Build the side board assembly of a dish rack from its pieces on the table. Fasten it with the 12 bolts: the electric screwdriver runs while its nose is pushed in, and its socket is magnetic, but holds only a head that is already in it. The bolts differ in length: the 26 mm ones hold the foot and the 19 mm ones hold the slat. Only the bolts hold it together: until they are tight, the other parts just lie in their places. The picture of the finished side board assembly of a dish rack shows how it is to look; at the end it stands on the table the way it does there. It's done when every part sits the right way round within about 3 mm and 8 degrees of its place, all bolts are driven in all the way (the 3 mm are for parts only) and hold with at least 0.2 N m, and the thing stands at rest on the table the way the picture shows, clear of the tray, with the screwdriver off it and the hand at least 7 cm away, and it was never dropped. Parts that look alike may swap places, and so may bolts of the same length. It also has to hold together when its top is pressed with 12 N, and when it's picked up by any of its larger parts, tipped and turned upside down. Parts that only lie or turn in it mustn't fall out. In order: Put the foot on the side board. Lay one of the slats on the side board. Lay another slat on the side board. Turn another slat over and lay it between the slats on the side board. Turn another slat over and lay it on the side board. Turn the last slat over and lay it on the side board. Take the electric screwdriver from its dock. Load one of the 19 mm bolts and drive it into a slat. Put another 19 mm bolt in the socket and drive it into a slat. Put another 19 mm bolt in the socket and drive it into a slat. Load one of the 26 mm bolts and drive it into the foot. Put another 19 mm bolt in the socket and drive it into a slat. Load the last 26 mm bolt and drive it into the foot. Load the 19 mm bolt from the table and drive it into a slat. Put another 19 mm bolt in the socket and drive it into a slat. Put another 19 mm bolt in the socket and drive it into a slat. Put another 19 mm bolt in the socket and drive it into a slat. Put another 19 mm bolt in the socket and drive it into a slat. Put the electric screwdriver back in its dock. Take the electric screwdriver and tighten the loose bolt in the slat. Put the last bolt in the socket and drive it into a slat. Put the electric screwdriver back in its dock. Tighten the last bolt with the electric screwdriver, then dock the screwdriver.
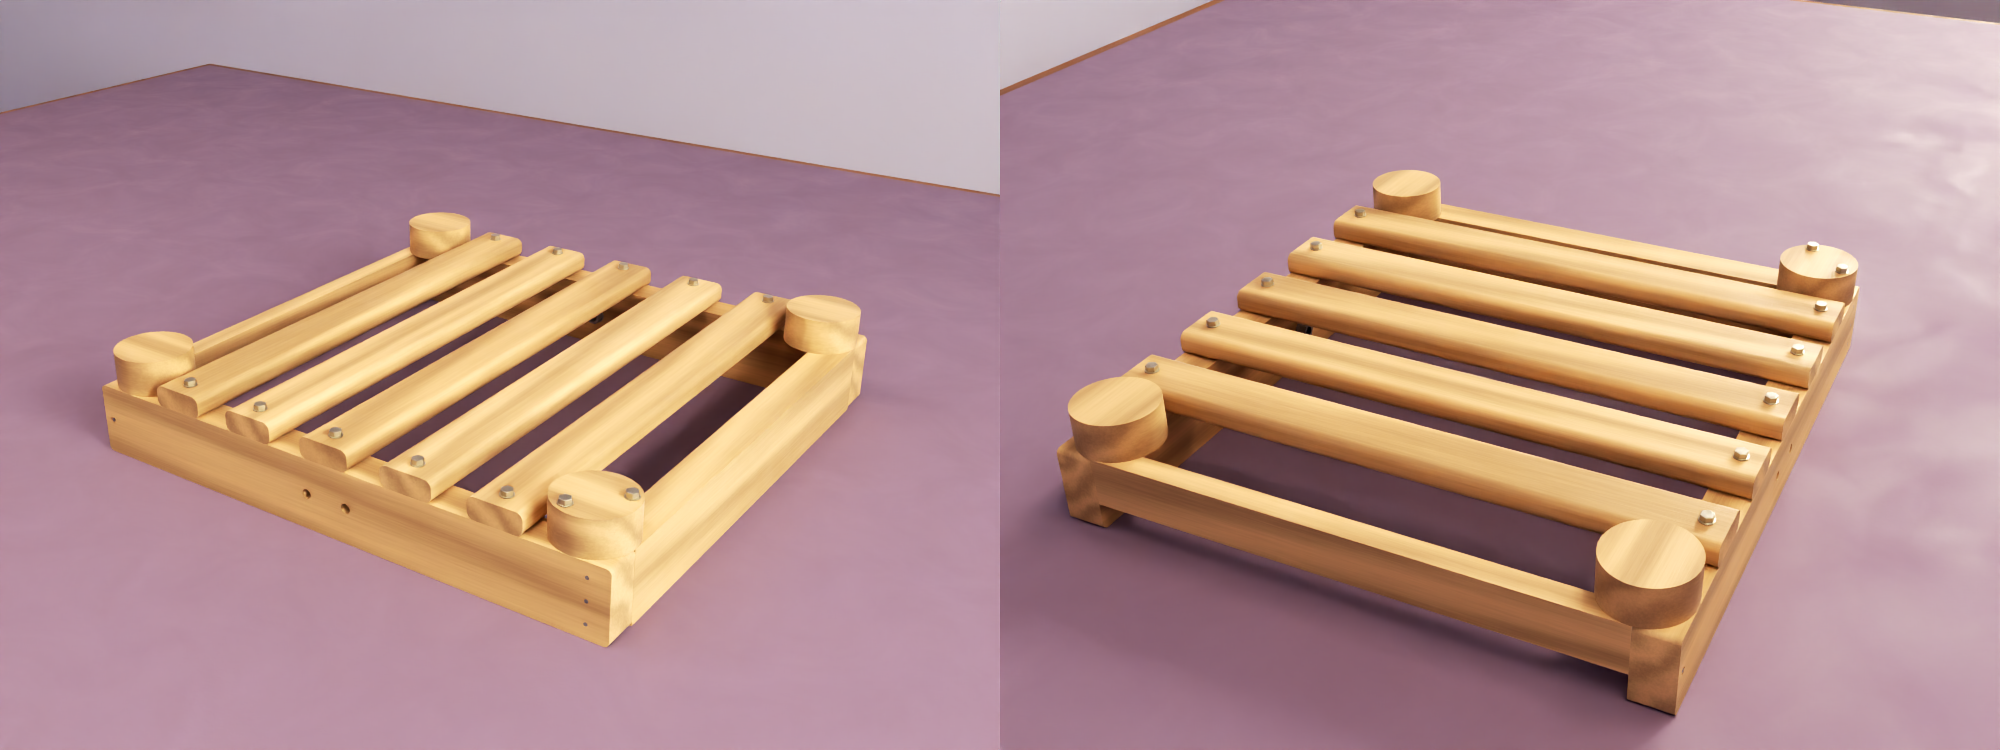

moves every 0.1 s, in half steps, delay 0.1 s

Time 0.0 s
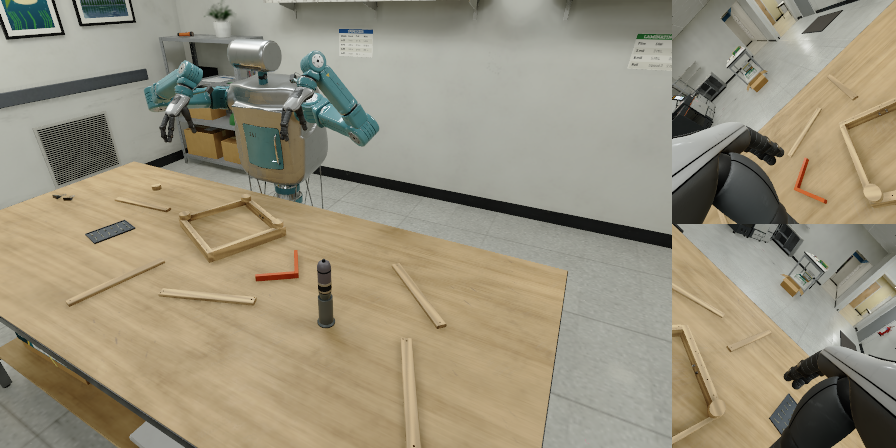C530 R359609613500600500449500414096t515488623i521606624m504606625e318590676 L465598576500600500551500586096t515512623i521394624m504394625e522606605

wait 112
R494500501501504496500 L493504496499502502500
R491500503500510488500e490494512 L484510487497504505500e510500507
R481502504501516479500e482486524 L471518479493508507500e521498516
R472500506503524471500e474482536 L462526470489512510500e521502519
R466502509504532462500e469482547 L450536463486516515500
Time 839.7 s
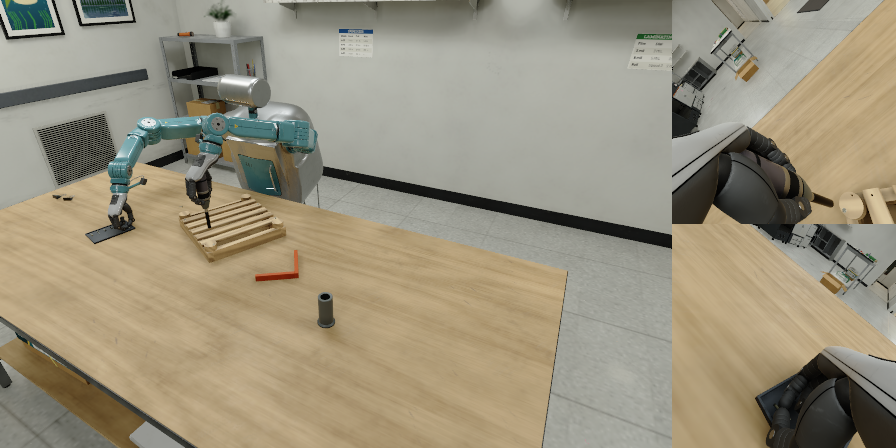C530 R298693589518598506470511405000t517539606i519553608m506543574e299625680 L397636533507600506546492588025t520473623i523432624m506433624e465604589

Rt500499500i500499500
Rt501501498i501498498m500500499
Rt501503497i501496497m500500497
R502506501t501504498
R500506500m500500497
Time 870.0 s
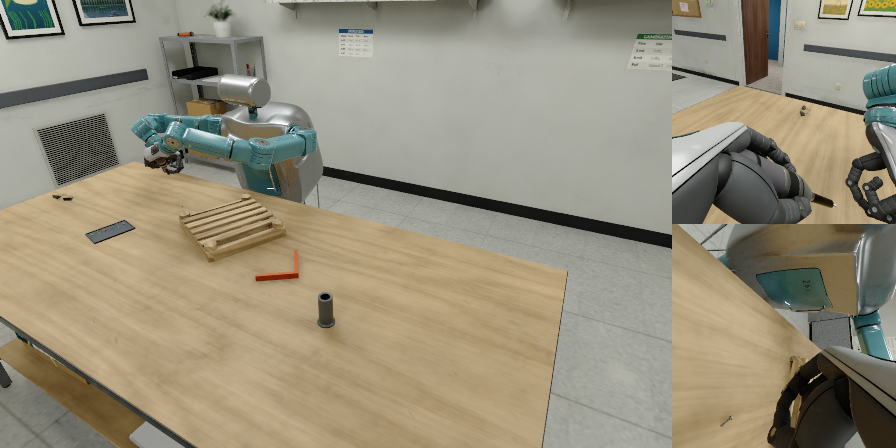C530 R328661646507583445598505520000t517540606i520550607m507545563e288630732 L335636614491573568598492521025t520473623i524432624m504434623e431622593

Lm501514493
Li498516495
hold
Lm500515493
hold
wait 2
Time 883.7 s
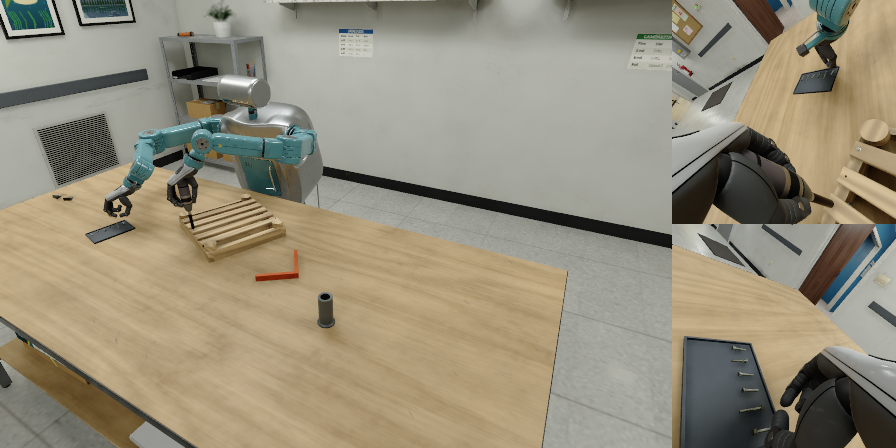C530 R287686598493599484400494501000t518536606i518558608m506544574e300636677 L372652561510600499596491525025t520473624i523433624m506433624e458617586

L498500503
L497500498
L499500497
hold
L502502501
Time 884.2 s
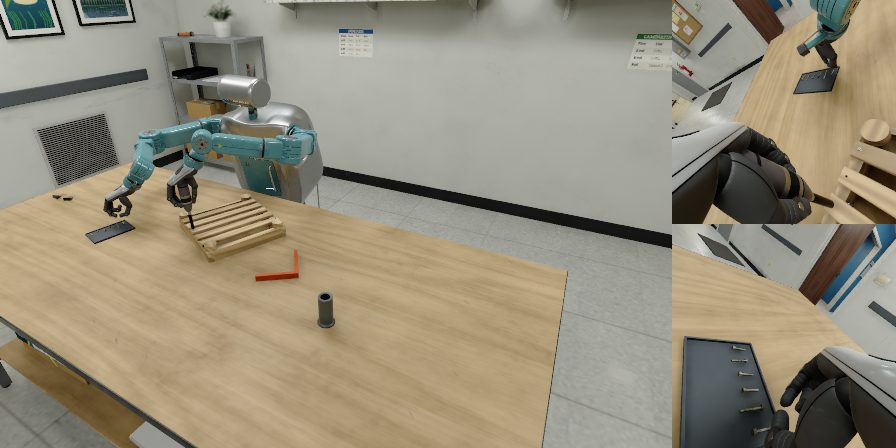C530 R287686598493599484400494501000t518536606i518558608m506544574e300636677 L372652560510600499596491525025t520473624i523433624m506433624e458617586

L499504502
L499508502
L500512500
L501514498
L500514500
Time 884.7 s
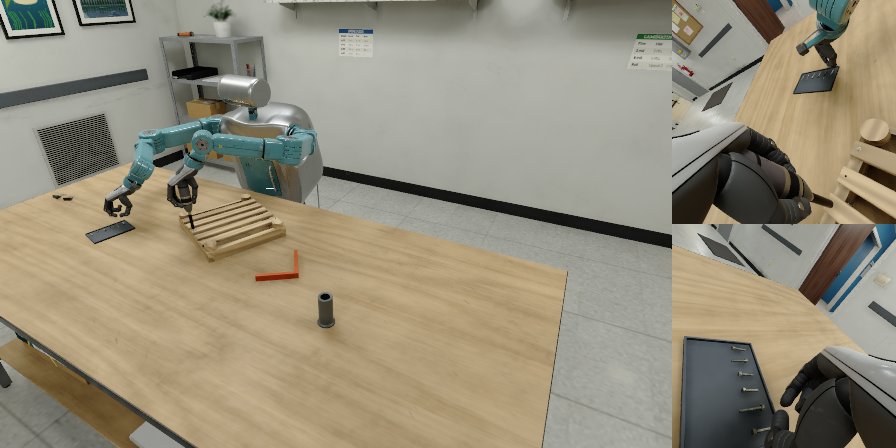C530 R287686598493599484400494501000t518536606i518558608m506544574e300636677 L372652561509600499596491525025t520473624i523433624m506433624e458617586

L500512500
L501514498e503500499
hold
Lt502468487
hold
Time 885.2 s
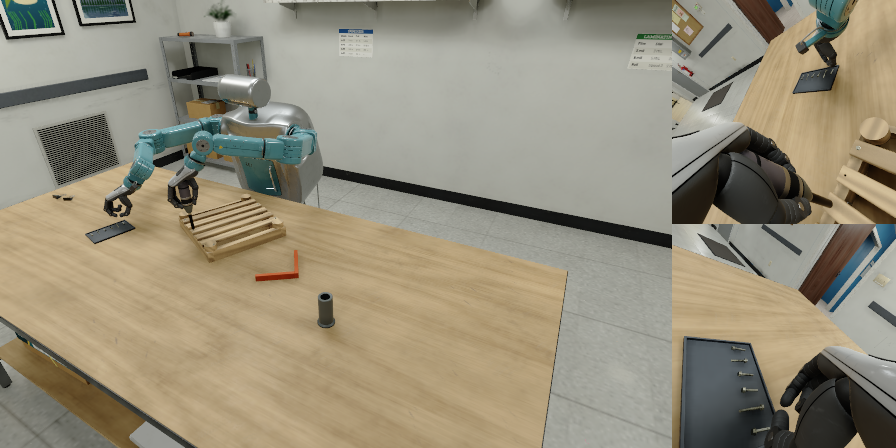C530 R287686598493599484400493501000t518536606i518558608m506544574e300636677 L372653560509600499596491525025t520473624i523433624m506433624e458617586

hold
hold
hold
hold
hold
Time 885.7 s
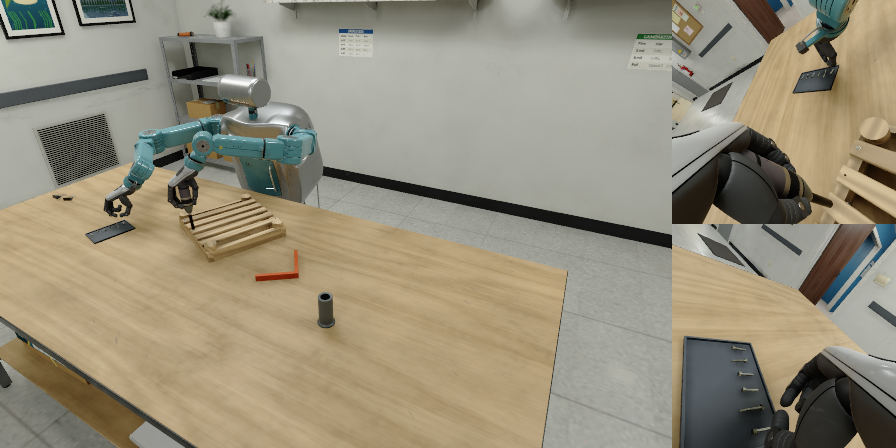C530 R287686598493599484400494501000t518536606i518558608m506544574e300636677 L372653560509600499596491525025t520473624i523433624m506434624e458617586

hold
L500512500
hold
L500512500
hold
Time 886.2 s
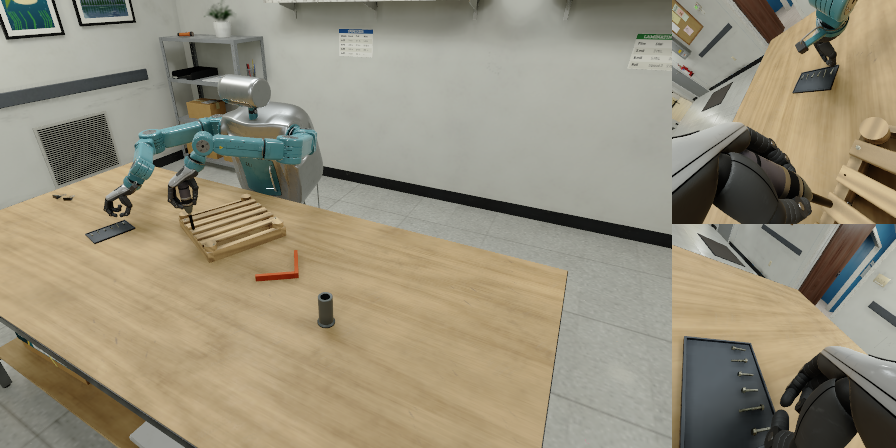C530 R287686598493599484400493501000t518536606i518558608m506544574e300636677 L372653560509600499596491525025t520473624i523433624m506434624e458617586

L500512500
hold
hold
hold
hold
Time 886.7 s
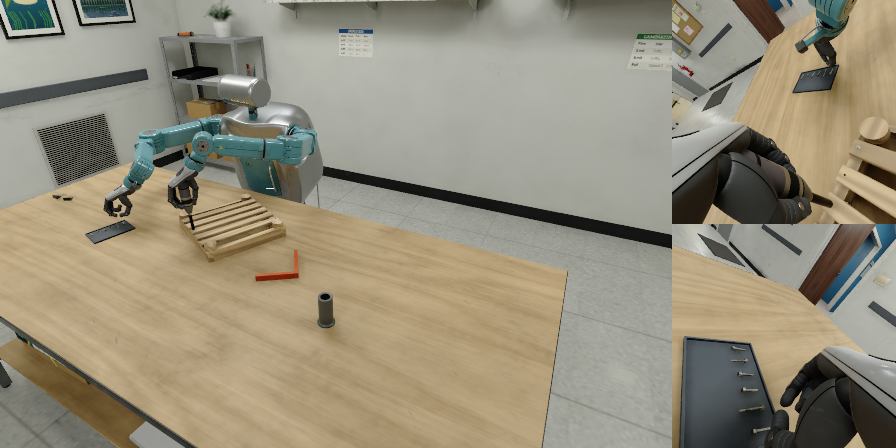C530 R287686598493599484400493501000t518536606i518558608m506544574e300636677 L372654560509600499596491525025t520473624i523433624m506434624e458617586

hold
hold
hold
hold
hold
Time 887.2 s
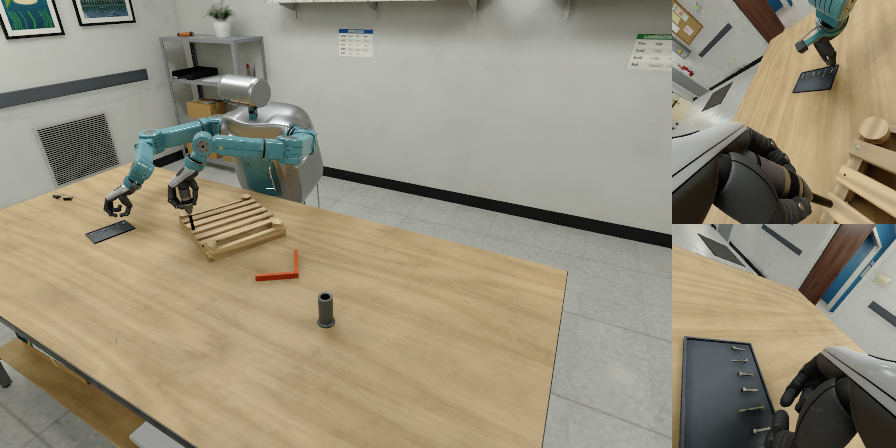C530 R287686598493599484400493501000t518536606i518558608m506544574e300636677 L372654560509600499596491525025t520473624i523433624m506434624e458617586

L500514500
L500516500
L500518500
L500520500
L500522500
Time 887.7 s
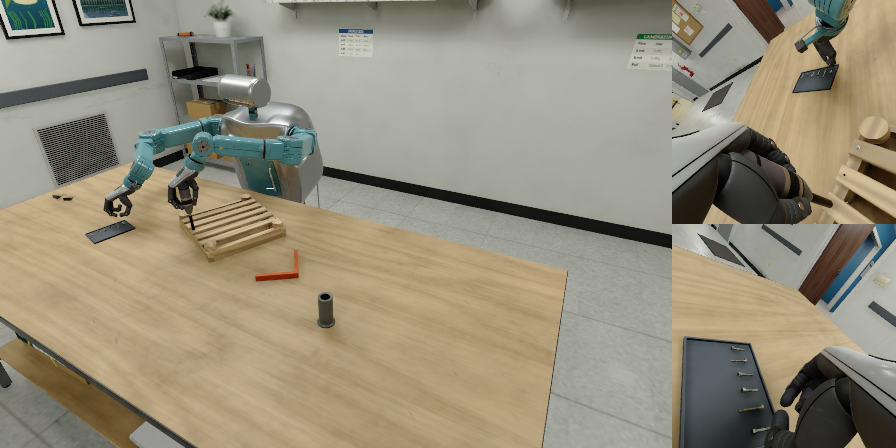C530 R287686598493599484400493501000t518536606i518558608m506544574e300636677 L372654561509600499596492525025t520473624i523433624m506434624e458617586

L500524500
L500526500
Lt500467486i498515496m500512495
hold
hold
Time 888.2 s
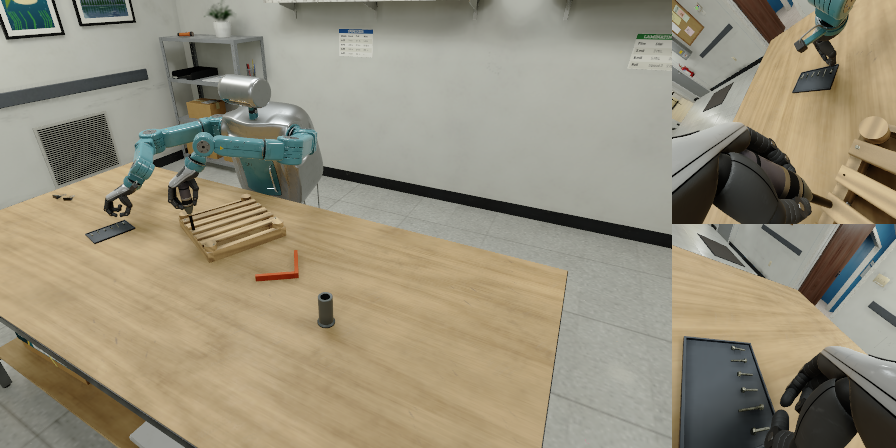C530 R287686599493599484400493501000t518536606i518558608m506544574e300636677 L372654561509600498596492525025t520473624i523433624m506434624e459618585

L501524498i498515495
hold
L501524498
hold
L501526498
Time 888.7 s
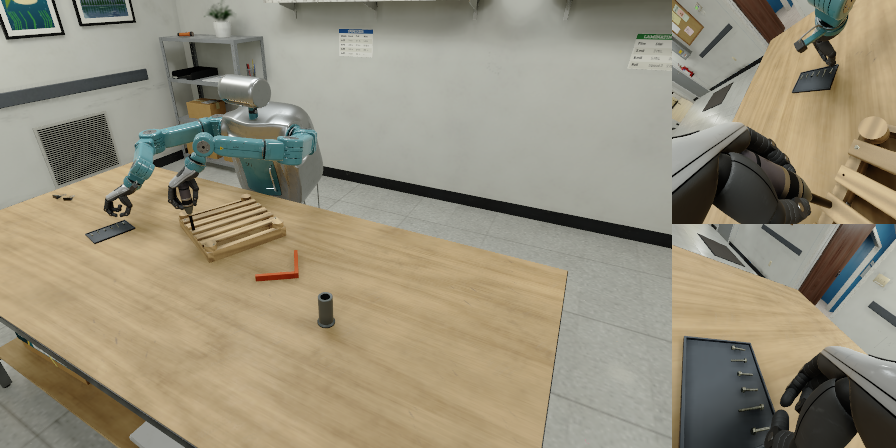C530 R287686599493599484400493501000t518536606i518558608m506544574e300636677 L372654561509600499596492525025t519473624i523433624m505434624e459618585

hold
hold
hold
hold
L499526497
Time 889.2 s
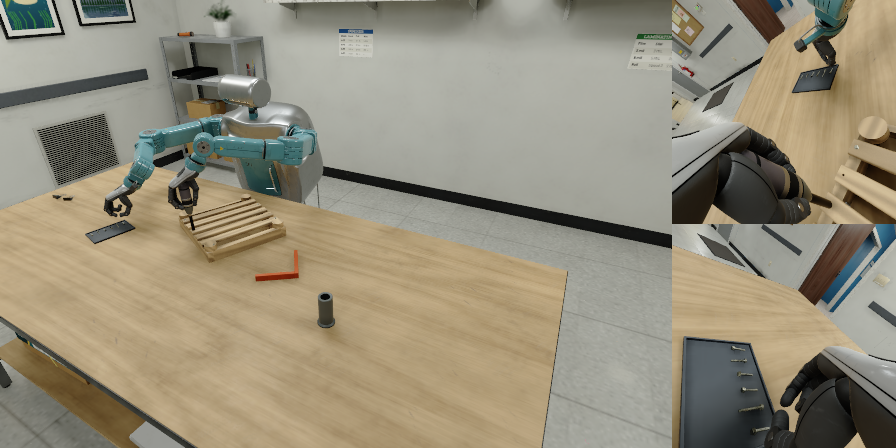C530 R287686599493599484400493501000t518536606i518558608m506544574e300636677 L372654561509600499596492525025t519473624i523433624m505434624e459618585

hold
hold
hold
hold
hold
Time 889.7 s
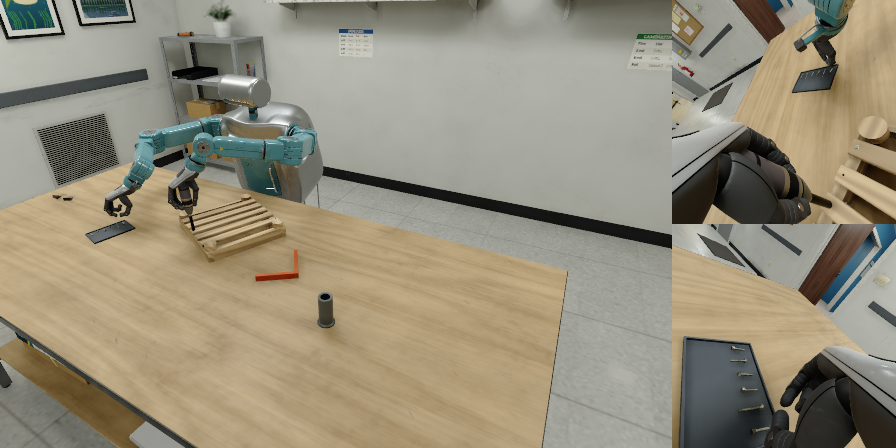C530 R287686599493599484400493501000t518536606i518558608m506544574e300636677 L372655561509600499596492525025t519473624i523433624m505434624e458618585

hold
hold
hold
hold
hold
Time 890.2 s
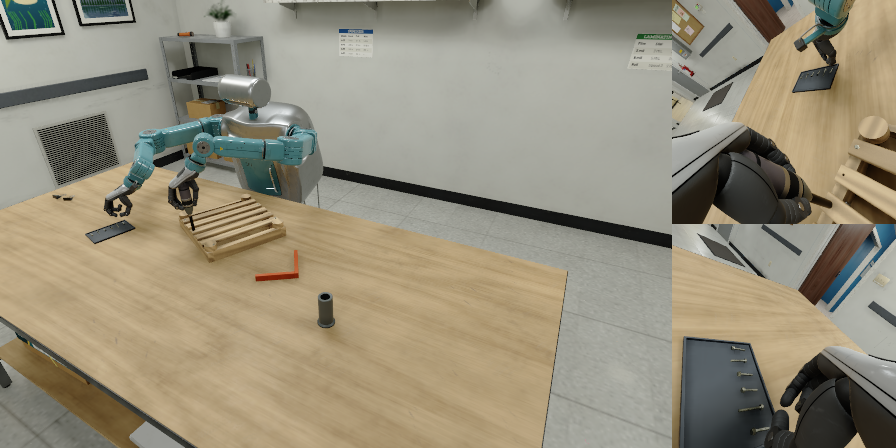C530 R287686599493599484400493501000t518536606i518558608m506544574e300636677 L372655561509600499596492525025t520473623i523433624m505434624e459618585

hold
hold
L499520497
L499506497501494498500
L501494498501490498500
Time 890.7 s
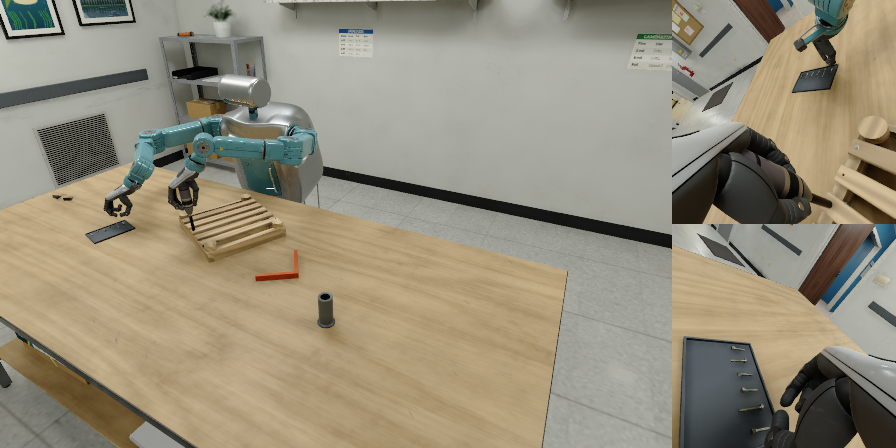C530 R287686599493599484400493501000t518536606i518558608m506544574e300636677 L372655561509600499596492525025t520473623i523433624m505434624e458618585

L501488498500498500500m500513494
L502490501499506502500
L500488500499504502500
L500486500500498500500
L500490500500496500500
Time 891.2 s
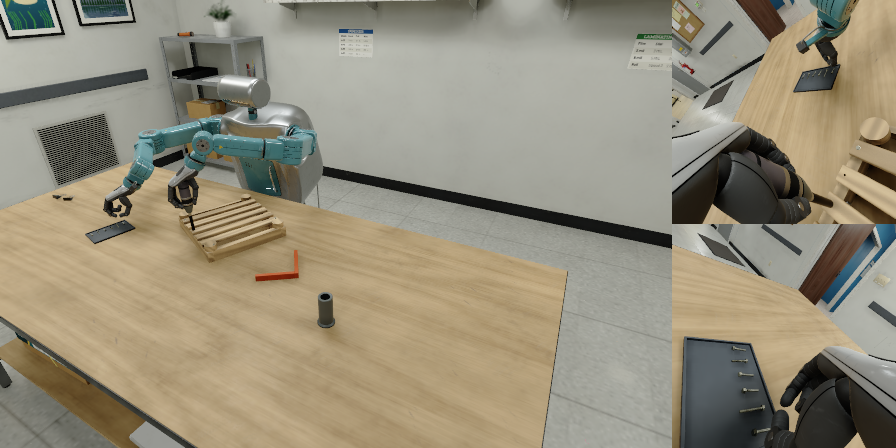C530 R287686598493599484400494501000t518536606i518558608m506544574e300636677 L372653560509600499596491527025t520473623i523432624m505433624e458617586

hold
hold
hold
hold
hold
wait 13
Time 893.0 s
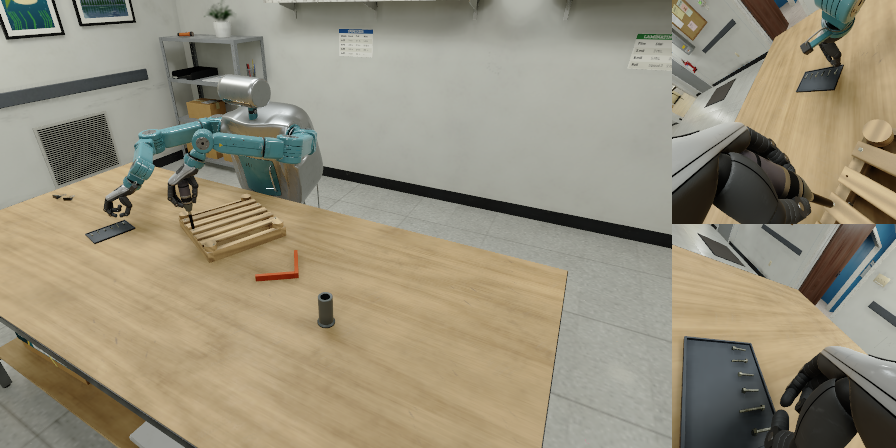C530 R287686598493599484400494501000t518536606i518558608m506544574e300636677 L372652560509600499596491528025t520473623i523432624m505433624e458616586

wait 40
Li498516495
hold
hold
hold
hold
hold
hold
hold
hold
hold
hold
hold
hold
hold
hold
hold
hold
hold
hold
hold
hold
hold
hold
hold
hold
hold
hold
hold
hold
hold
hold
hold
hold
hold
Lm501514493
hold
hold
hold
hold
hold
hold
Lt500468487
hold
hold
hold
hold
hold
hold
Lt501468487
hold
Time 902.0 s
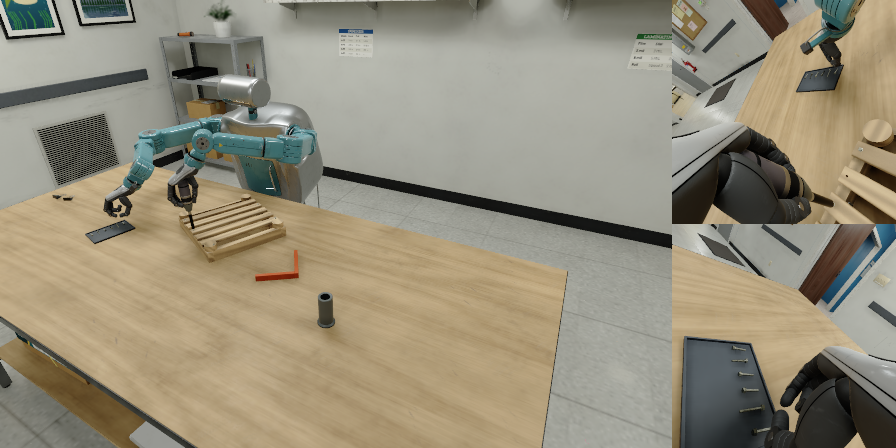C530 R287686598493599484400494501000t518536606i518558608m506544574e300636677 L372652560509600499596491528025t520473623i523432624m506433624e458616586

hold
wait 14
Lm499515493
hold
hold
hold
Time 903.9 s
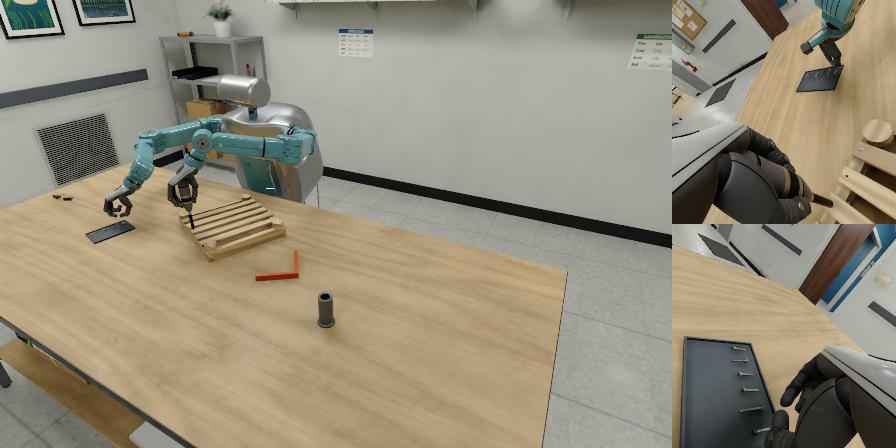C530 R287686598493599484400494501000t518536606i518558608m506544574e300636677 L372652560509600499596491528025t520473623i523432624m505433624e458616586

hold
Lm501514493
hold
hold
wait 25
R501502496500496500500
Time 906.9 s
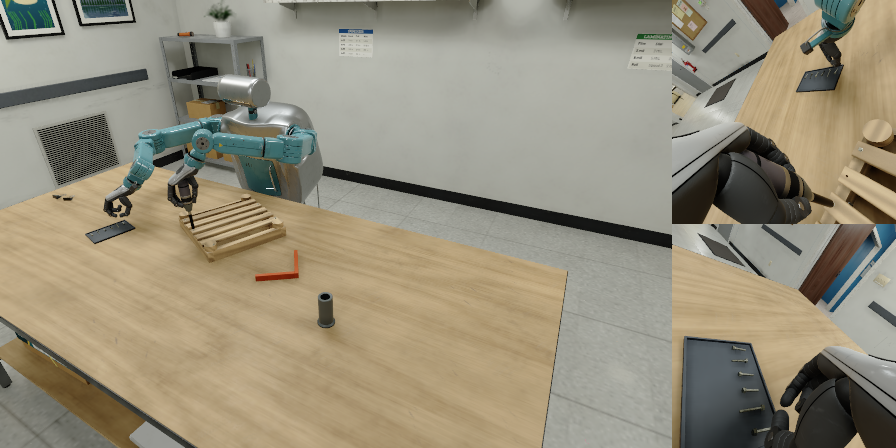C530 R287686598493599484400494501000t518536606i518558608m506544574e300636677 L372652560509600499596491528025t520473623i523432624m506433624e458616586

R500506488499490502500
R499510483501484503500
R498514477499482504500
R498516477499482504500
R500518486499482504500
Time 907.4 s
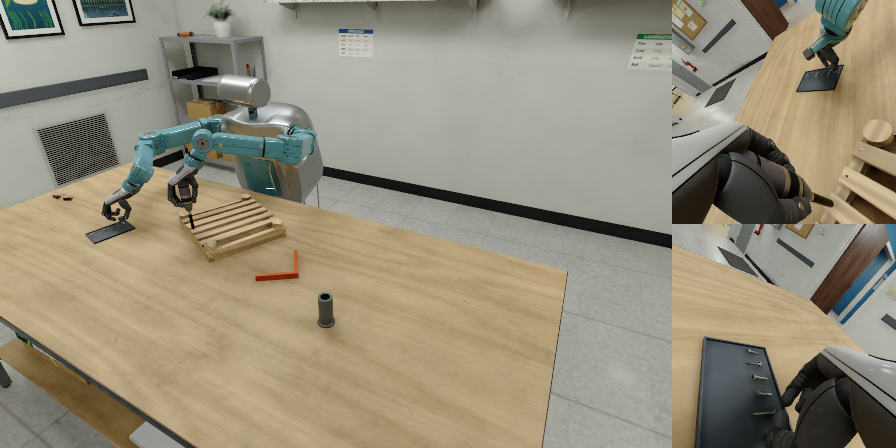C530 R287688594493598484401491490000t518536606i518558608m506544574e301637677 L372652560509600499596491528025t520473623i523432624m506433624e458616586

R502518494499484502500
R501516498
R500512500
R500510500
R498508499
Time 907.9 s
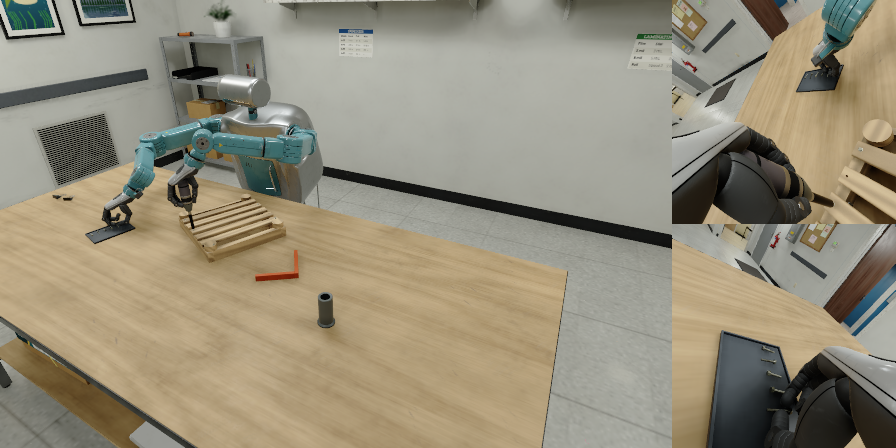C530 R287692593493598483402490481000t518536606i518558608m506544574e301639677 L372652560509600499596491528025t520473623i523432624m506433624e458616586

hold
R500504500
Rt500499501
hold
Rt500499502
hold
hold
Rt500498502
hold
hold
hold
hold
Rt500498502
hold
Rt500497502
hold
hold
hold
hold
hold
hold
hold
Lm500515493
hold
Rt500497502
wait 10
Rt500496501
hold
hold
Rt500497502
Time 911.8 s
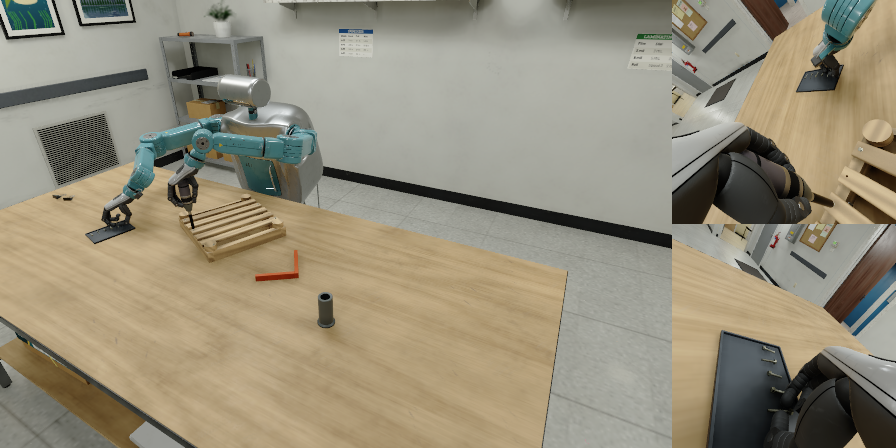C530 R287693592493598482402490481001t518535606i518558608m506544574e301639677 L372652560509600499596491528025t520473623i523432624m506433624e458616586

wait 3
Rt500498501
hold
hold
Rt500500501i500497500
Rt500503501i501495500
hold
Rt500503501i501495500
hold
Rt500502501
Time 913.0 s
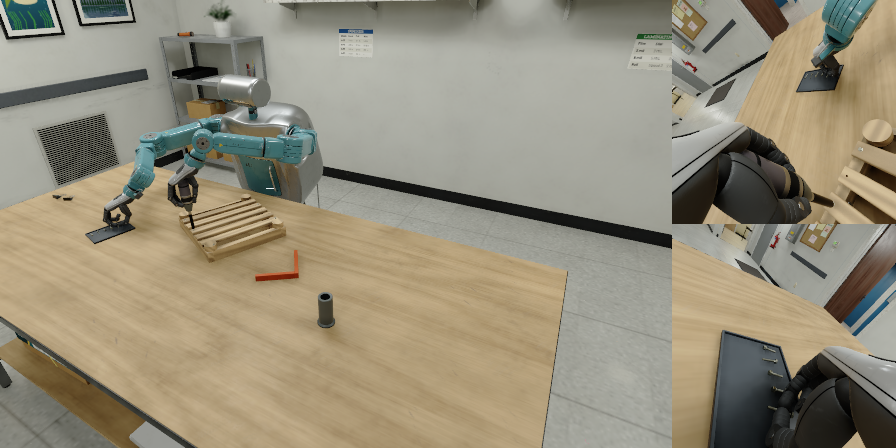C530 R287693592493598482402490481000t518538606i519553608m506543574e301639677 L372652560509600499596491528025t520473623i523432624m506433624e458616586

Rt500498500
Rt500500499i500497498
Rt500502498i500496497m500500497
Ri500497498
Rt500504499m500500497
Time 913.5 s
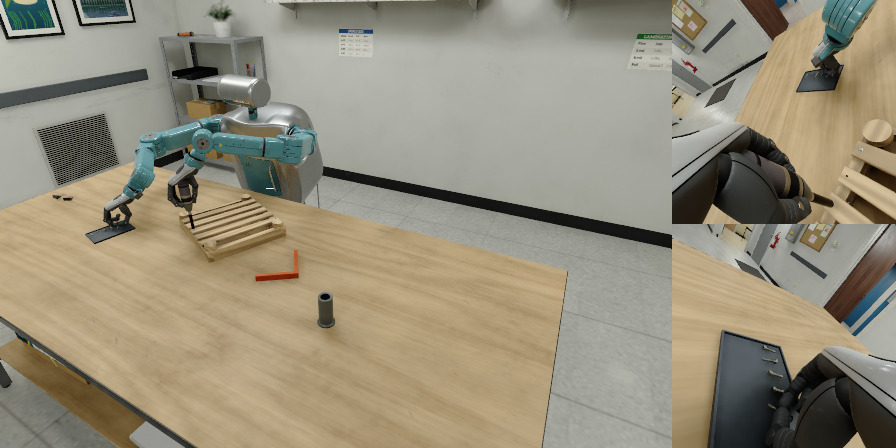C530 R287693592493598482402490481000t518538606i519551607m507544572e301639677 L372652560509600499596491528025t520473623i523432624m506433624e458616586

Ri501496498m500500497 Li499516495
Rm500500497
Rm500500497
R500506500m500500497
Rm500500497
Rm500500497
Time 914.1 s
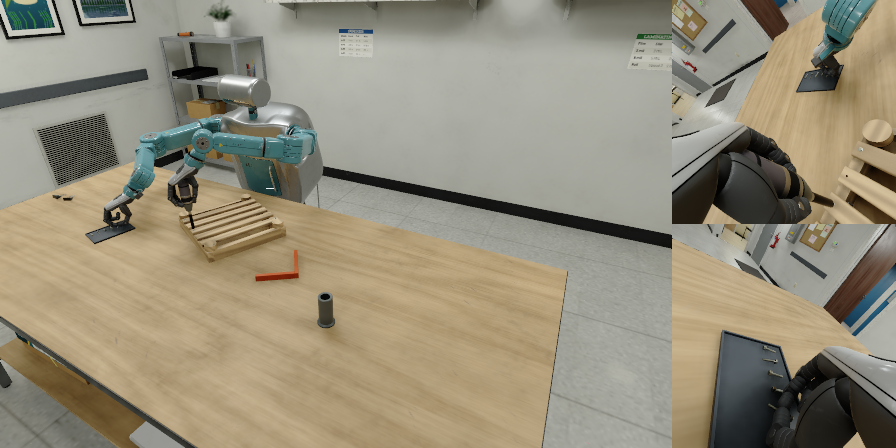C530 R287693592493598482402490481000t518539606i520551608m507544567e301640677 L372652561509600499596491528025t520473623i524432624m506433624e458616586

R500502500m500500497
R500496500m500501498
R499488502
R499480502t501504498m500501499
R500478500
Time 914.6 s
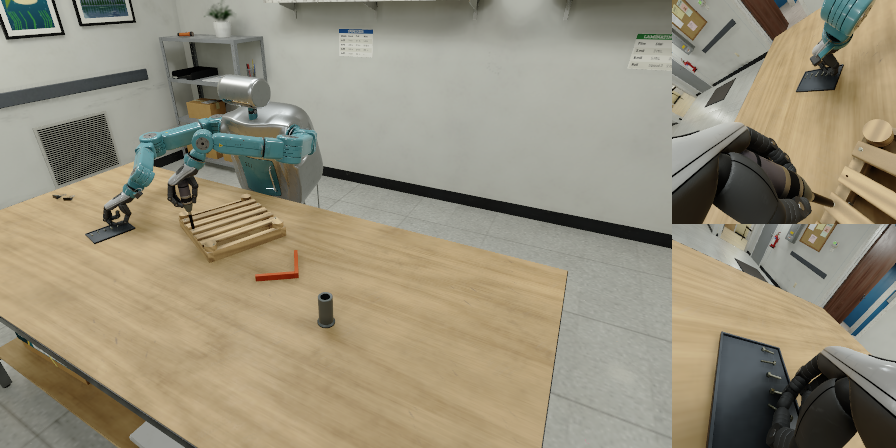C530 R287691592493598483402490481000t518539606i520551608m507545563e301639677 L372652560509600499596491528025t520473623i524432624m506433624e458616586

R500480500
R502486501
hold
R500500500
hold
Li497516495
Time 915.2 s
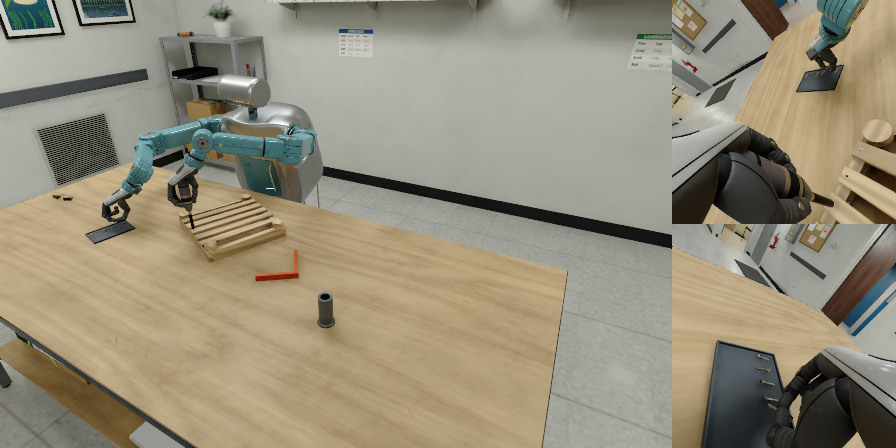C530 R287688592493598483402490481000t518539606i520551608m507545563e300637678 L372652560509600499596491528025t520473623i524432624m506433624e458616586

hold
hold
hold
Re500492500
R500496500500498500500 L500490500
R502492501499496502500 L500482500
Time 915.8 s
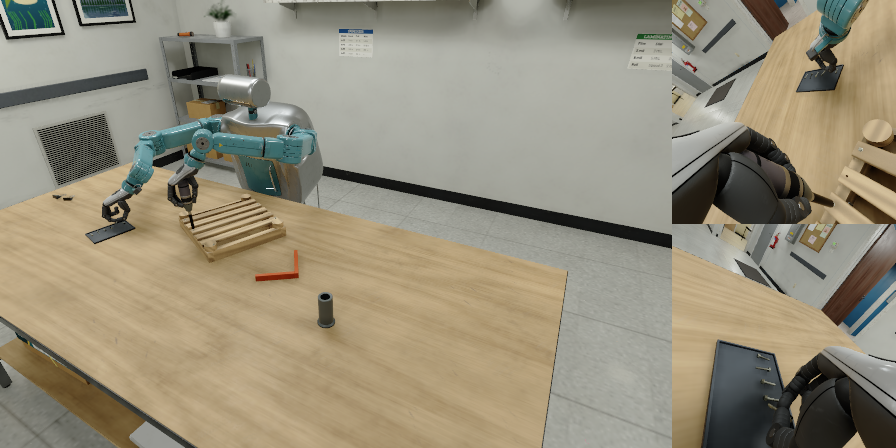C530 R287688592493598483402490481000t518539606i520551608m507545563e300637678 L372652560509600499596491528025t520473623i523432624m506433624e458616586

R502490504499494502500 L499472502
R505490508499490502500 L499466502
R505488510499484502500 L500462500
R510488511498480503500 L500462500
R511486512499474504500 L500464500m500515492e493478507
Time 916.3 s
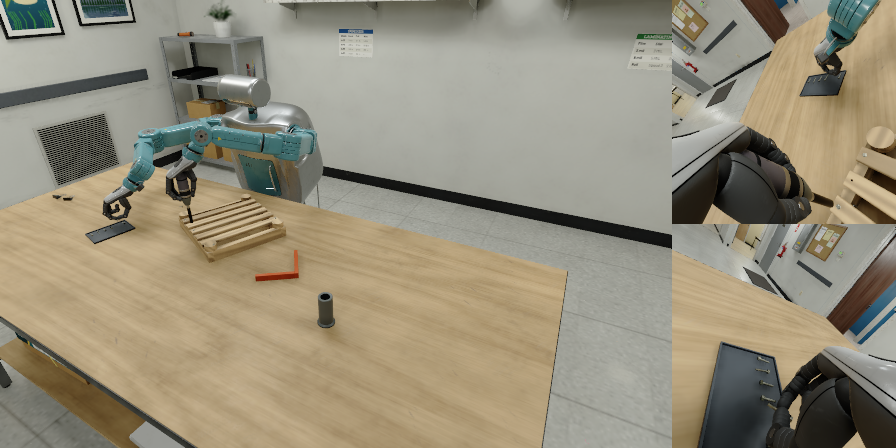C530 R288686594493598481404488474000t518539606i520551608m507545563e298635681 L372645560509600499596491528025t520473623i523432624m506433624e457613587

R513484516498470506500 L502468501
R516482520498466506500 L502478501
R516482523497462508500 L500486500
R518480524496456509500
R522478529496452509500e477488564
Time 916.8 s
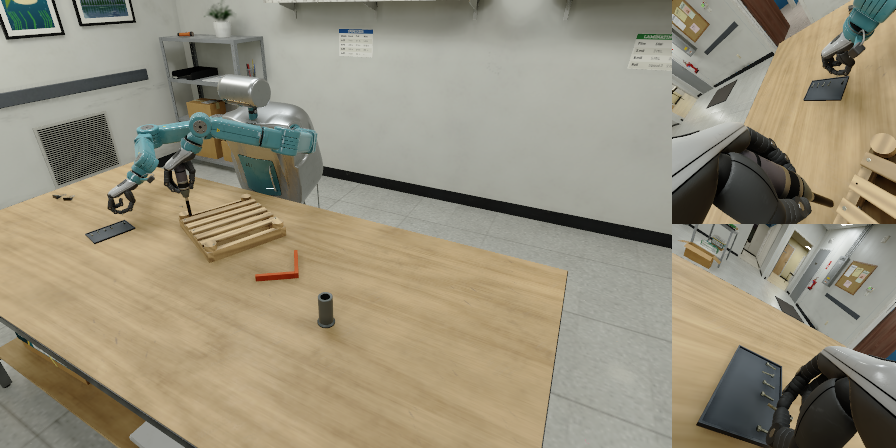C530 R292681598493597478417482448000t518539606i520551608m507545563e293634692 L372638560509600499596491528025t520473623i523432624m506433624e456610588

R524478530496448509500
R525480531495444511500
R527480532494440513500
R527480535495440516500
R529482533495440516500e496486562 Lt501469487
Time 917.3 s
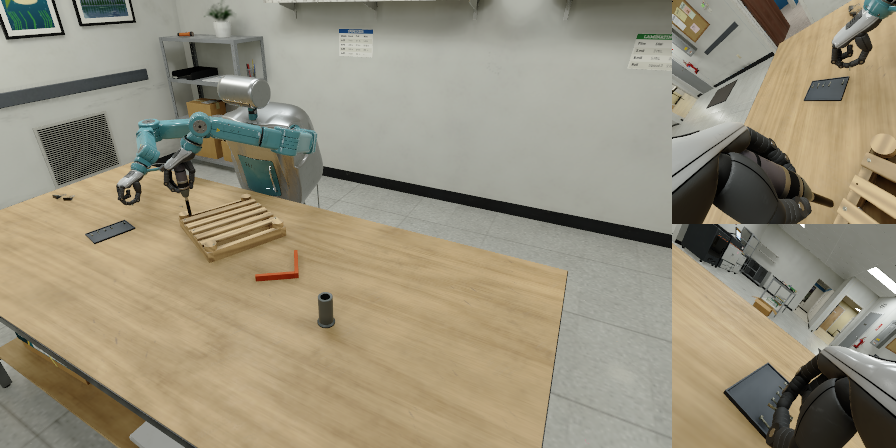C530 R298676606495595471454472416000t518539606i520551608m507545563e288632710 L372638560509600499596491528025t520473623i523432624m506433624e455610588

R529484533495440516500
R526486534493438517500
R526488534495440518500
R526488534495442518500
R527488535494442520500
